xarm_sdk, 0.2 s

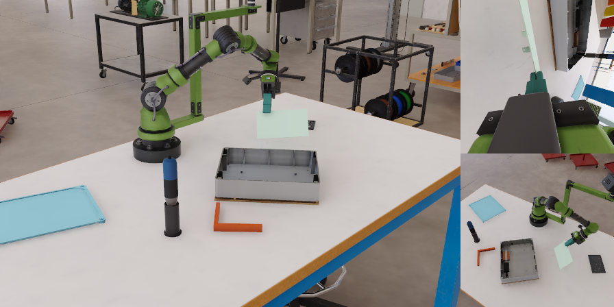R 201 355 128, 44 -55 -71, 42 -57 70, 1. Camera 1523 -1155 803, -65 65 -39, 71 71 0
arm.set_servo_cartesian([201.0, 355.2, 127.8, 135.3, -0.9, 37.4])
arm.set_gripper_position(11)

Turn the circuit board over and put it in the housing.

arm.set_servo_cartesian([209.4, 340.0, 140.7, 150.2, -3.4, 33.4])
arm.set_gripper_position(28)
